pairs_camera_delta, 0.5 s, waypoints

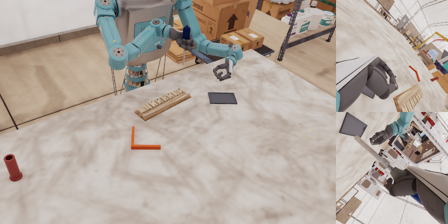R 104 -314 1551, 31 64 -70, 95 -18 26, 0, tips 36 63 103, 20 35 71, 5 34 71. L 243 -193 1712, -92 33 -20, -39 -79 48, 0, tips 18 -40 106, 19 -53 108, 6 -43 70. Base. Camera 1060, 6 -77 -64

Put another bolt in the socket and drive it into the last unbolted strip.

R: position x=+66 y=-54 z=+28 rotation rx=+0.7 ry=-1.3 rz=-1.4 thumb thumb_x=-2 thumb_y=+3 thumb_z=-1 index index_x=+2 index_y=+11 index_z=-16 middle middle_x=+0 middle_y=+10 middle_z=-14 | L: position x=-60 y=-15 z=+16 rotation rx=-24.8 ry=-21.2 rz=-2.8 thumb thumb_x=+0 thumb_y=-1 thumb_z=+0 index index_x=+0 index_y=+2 index_z=-1 middle middle_x=+0 middle_y=+0 middle_z=+0 | base forward=+0 left=+0 turn_left=+0.0
